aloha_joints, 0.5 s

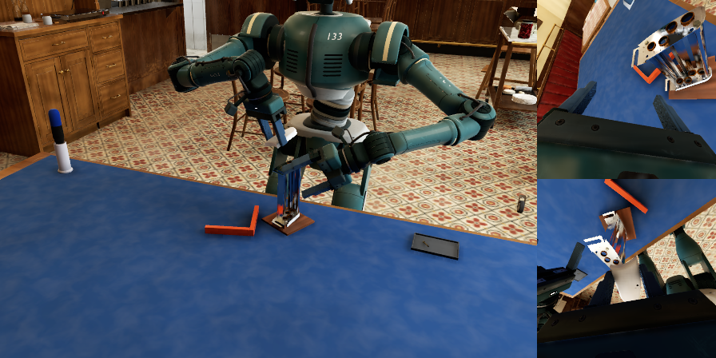R joints 77 19 -70 94 97 -96 99, 406 8 239, -24 25 -94, -44 -89 -13, 44. L joints 52 54 -66 101 -67 38 -118, 499 109 177, 27 -83 -48, -55 28 -79, 100. Torso joints 403. Base. Camera 1423 457 670, -81 -37 -44, -42 91 1
[0.910, 0.950, -1.151, 1.759, -1.171, 0.655, -2.060, 0.91, 1.344, 0.337, -1.229, 1.639, 1.690, -1.669, 1.730, 0.40, 0.403, 0.000, 0.000, 0.000]

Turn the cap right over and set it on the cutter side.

[0.972, 0.845, -1.181, 1.515, -0.893, 1.117, -1.838, 0.91, 1.419, 0.257, -1.382, 1.700, 1.461, -1.721, 1.584, 0.31, 0.403, 0.000, 0.000, 0.000]
